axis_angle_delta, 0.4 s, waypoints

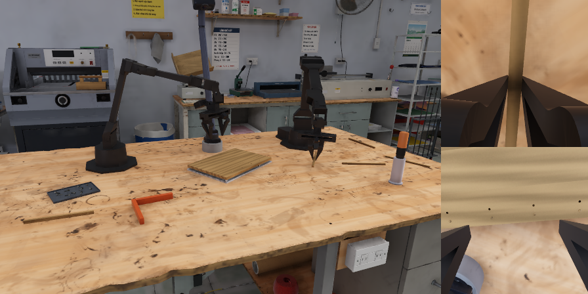R 182 -43 888, -1 3 -100, 46 -89 -3, 66. L 365 330 804, 0 0 -100, -64 -77 0, 8. Camera 1417 -471 1230, -90 33 -29, 34 94 1

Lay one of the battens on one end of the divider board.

right position: 6.7 -8.9 -1.0; rotation: 0.30 0.41 -0.86 19.2
left position: -4.8 -5.7 2.5; rotation: 0.02 0.04 -1.00 24.7; gripper: 0.0
